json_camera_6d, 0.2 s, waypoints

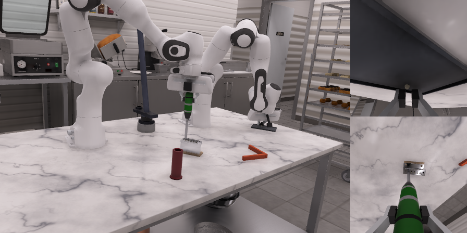R 61 -76 1316, -7 97 25, 96 13 -25, 35. L 549 44 1912, -13 78 61, -98 -2 -18, 9. Camera 1257, 6 -97 -25
{"right": {"position": [0.061, -0.076, 1.316], "rotation": [0.278, -0.225, 0.934, 0.958, 0.134, -0.253], "gripper": 0.035}, "left": {"position": [0.549, 0.044, 1.912], "rotation": [0.128, 0.628, -0.768, -0.983, -0.020, -0.180], "gripper": 0.009}}

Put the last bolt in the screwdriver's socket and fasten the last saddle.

{"right": {"position": [0.063, -0.091, 1.312], "rotation": [0.278, -0.226, 0.934, 0.958, 0.134, -0.253], "gripper": 0.000}, "left": {"position": [0.549, 0.044, 1.912], "rotation": [0.129, 0.626, -0.769, -0.984, -0.018, -0.179], "gripper": 0.010}}
